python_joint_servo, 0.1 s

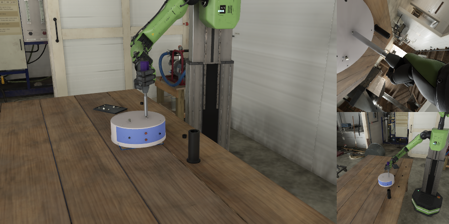R joints -3 46 90 -7 -44, 578 -493 242, 73 -67 -10, 66 74 -10, 0, tips 35 64 103, 20 37 69, 5 36 69, -9 33 64. Torso joints 778. Base. Camera 1751 -574 508, -94 16 -31, 17 98 -1
arm.servo_j([-0.056, 0.810, 1.563, -0.115, -0.772])
arm.gripper.move(0.000)
arm.move_thumb(0.035, 0.064, 0.103)
arm.move_index(0.020, 0.037, 0.069)
arm.move_middle(0.005, 0.036, 0.069)
arm.move_ring(-0.009, 0.033, 0.064)
torso.move(0.778)
base.move(0.000, 0.000, 0.000)

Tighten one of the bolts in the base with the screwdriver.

arm.servo_j([-0.061, 0.816, 1.568, -0.117, -0.768])
arm.move_thumb(0.035, 0.065, 0.102)
arm.move_index(0.022, 0.046, 0.056)
arm.move_middle(0.005, 0.043, 0.057)
arm.move_ring(-0.010, 0.042, 0.050)
